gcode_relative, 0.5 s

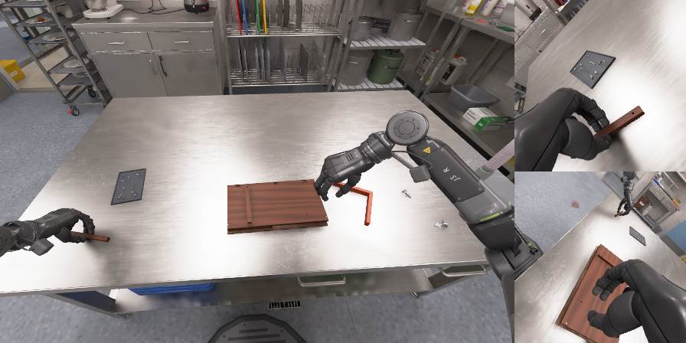R 413 -224 152, 0 2 -100, -3 100 2, 22, tips 15 28 124, 24 65 125, 6 66 125, -10 41 66, -21 39 59. L 409 484 16, 4 0 -100, -97 23 -4, 10, tips 15 -34 125, 23 -60 125, 6 -58 126, -10 -40 66, -21 -39 60. Base. Camera 99 -4 604, 67 -5 -74, -6 -100 0

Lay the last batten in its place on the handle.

T1 G91 G1 X0.0 Y0.0 Z0.0 A0.0 B0.0 C0.0 S22.2
T2 G91 G1 X0.0 Y0.0 Z0.0 A0.0 B0.0 C0.0 S0.0
T2 M100 (thumb) 1.0 -10.1 -4.1
T2 M100 (index) -0.9 3.5 -1.8
T2 M100 (middle) 0.2 4.5 -2.9
T2 M100 (ring) 0.0 0.0 -3.1
T2 M100 (little) 0.9 0.0 -3.2
